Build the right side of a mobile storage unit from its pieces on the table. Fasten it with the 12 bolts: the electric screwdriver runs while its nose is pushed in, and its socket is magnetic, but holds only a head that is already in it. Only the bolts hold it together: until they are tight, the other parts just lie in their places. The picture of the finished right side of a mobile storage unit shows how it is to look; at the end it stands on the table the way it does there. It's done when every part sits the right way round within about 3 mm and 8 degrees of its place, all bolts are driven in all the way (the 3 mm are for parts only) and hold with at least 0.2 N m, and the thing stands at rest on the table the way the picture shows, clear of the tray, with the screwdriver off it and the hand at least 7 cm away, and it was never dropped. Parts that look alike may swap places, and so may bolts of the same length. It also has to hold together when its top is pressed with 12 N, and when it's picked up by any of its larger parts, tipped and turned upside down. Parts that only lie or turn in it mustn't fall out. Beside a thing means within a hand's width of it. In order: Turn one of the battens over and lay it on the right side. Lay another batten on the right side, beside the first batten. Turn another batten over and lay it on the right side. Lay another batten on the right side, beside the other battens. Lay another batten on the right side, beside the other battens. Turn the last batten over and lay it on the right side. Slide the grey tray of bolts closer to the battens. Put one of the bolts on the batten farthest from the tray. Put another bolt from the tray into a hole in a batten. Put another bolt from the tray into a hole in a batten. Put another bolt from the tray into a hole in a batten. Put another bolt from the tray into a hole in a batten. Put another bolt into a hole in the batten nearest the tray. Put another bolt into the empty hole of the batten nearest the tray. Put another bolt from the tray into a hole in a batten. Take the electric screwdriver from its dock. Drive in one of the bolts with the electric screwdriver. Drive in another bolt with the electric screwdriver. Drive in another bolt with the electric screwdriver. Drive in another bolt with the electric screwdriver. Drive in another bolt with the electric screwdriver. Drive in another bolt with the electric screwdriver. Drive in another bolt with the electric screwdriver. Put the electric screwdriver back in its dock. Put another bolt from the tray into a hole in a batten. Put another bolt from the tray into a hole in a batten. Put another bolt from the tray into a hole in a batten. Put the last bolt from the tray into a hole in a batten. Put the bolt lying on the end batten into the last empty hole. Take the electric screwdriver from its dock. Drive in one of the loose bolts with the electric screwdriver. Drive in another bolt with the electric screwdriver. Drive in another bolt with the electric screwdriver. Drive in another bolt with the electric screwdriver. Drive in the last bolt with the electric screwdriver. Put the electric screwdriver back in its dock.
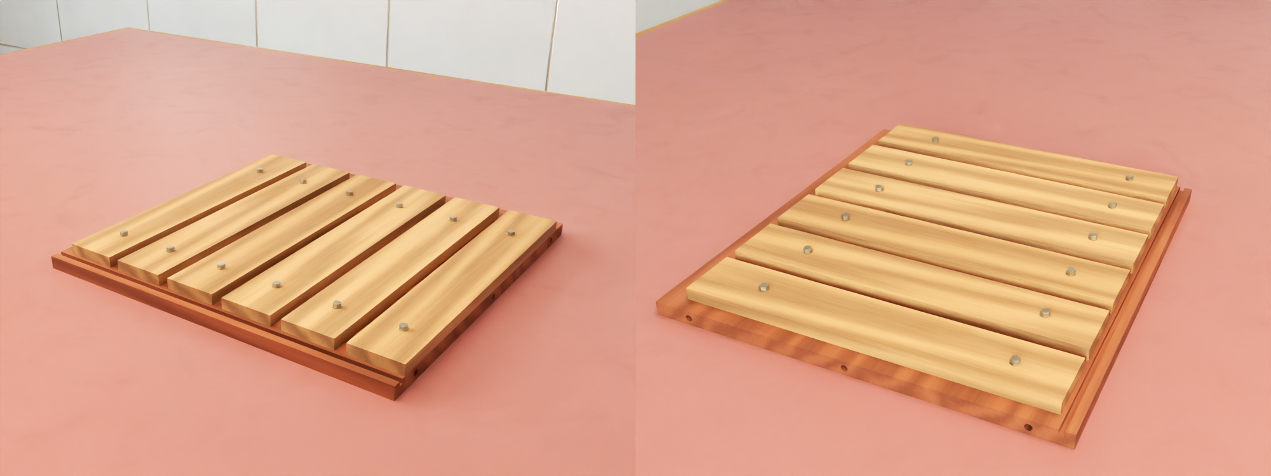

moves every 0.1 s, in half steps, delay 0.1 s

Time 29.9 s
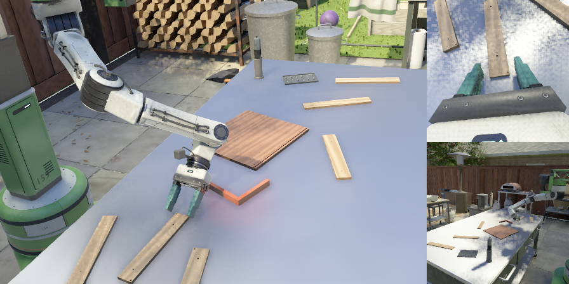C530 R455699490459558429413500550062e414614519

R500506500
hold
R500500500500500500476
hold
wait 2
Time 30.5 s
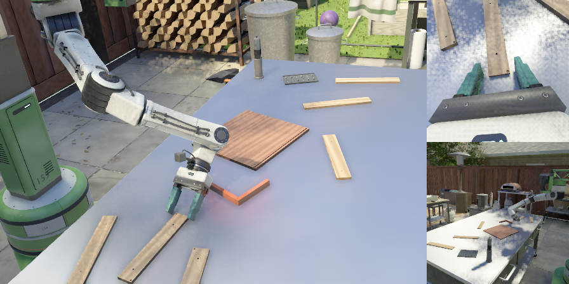C530 R455700489459558429413500550062e414615519

hold
hold
R500498500500500500493
hold
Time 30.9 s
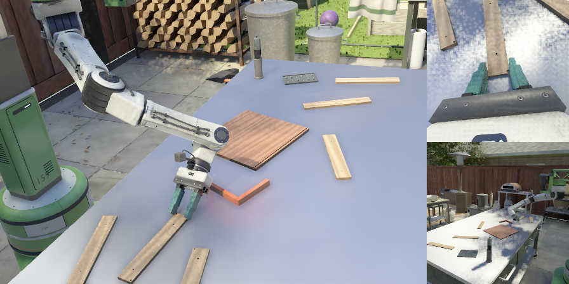C530 R455700489459558429413500550042e414615519

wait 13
R500492500
R500476500501498497500
R500452500506496495500
R498428496514494493500
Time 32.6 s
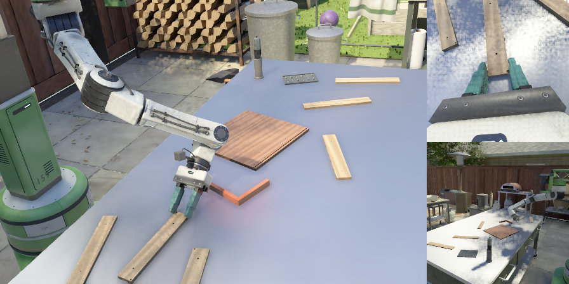C530 R455698490460559429413500549042e413613518

R495412494524484490500
R492408488533472486500
R493410486537460485500
R495420485539454489500
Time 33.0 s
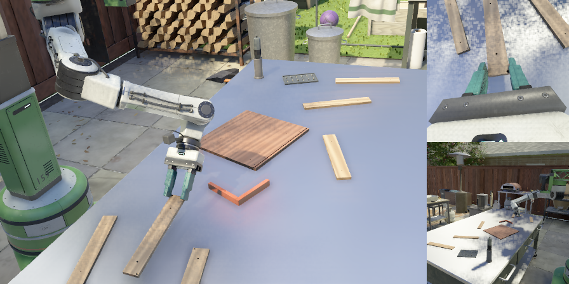C530 R454681488474572436408500538042e399598510

R495430485537450493500
R495438485532446497500
R495444487531444500500
R496448488530444503500
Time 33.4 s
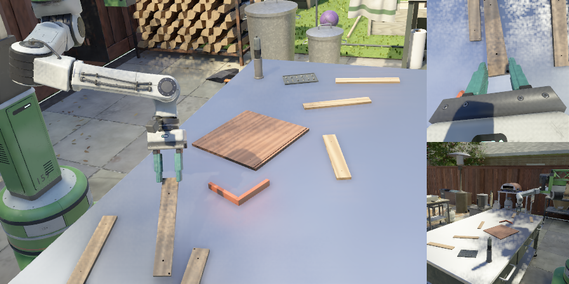C530 R453666485498588452400500503042e377585505

R494452488527444504500
R494456488524444508500
R495460489523444511500
R494464492522444512500
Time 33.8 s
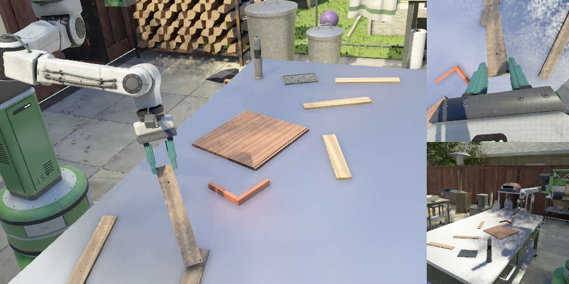C530 R452656483510596473407500463042e365582505

R494466492520442512500
R492468493519442515500
R493470495516442519500
R493472495514442520500
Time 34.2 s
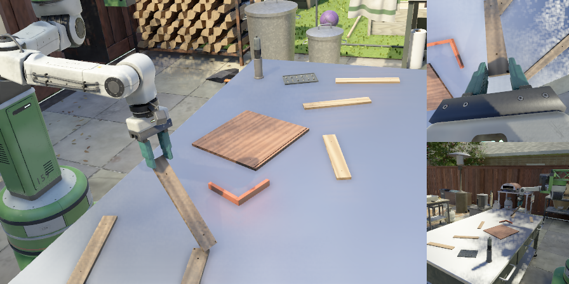C530 R450649481508599493430500429042e366582505

R493474495511442521500
R491476496508442521500
R489480496506442521500
R488482495506442524500
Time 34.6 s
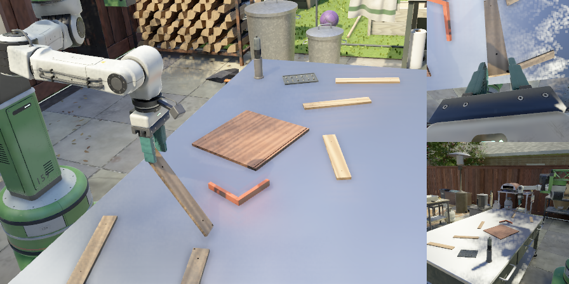C530 R449644480494600502465500406042e374579505

R489482496504442525500
R489484496499442525500
R487486497497442524500
R487488497494442523500
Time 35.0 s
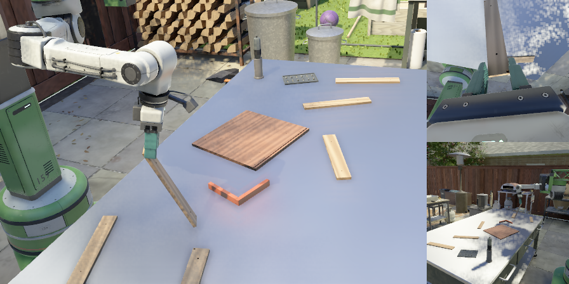C530 R446640479476597498507500400042e382575507

R487492497492444524500
R488494495490444525500
R489496496488444524500
R487498497485444523500
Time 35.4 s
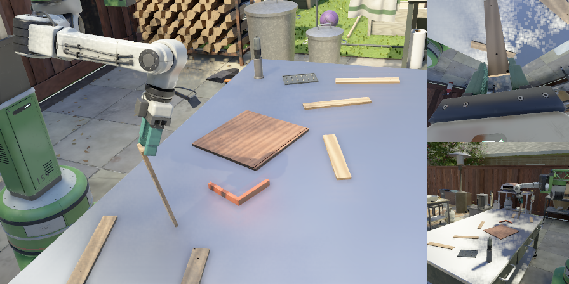C530 R444639478463591480547500412042e386570508

R487500497481446521500
R488500499479448520500
R489500501476450519500
R492500502477454516500
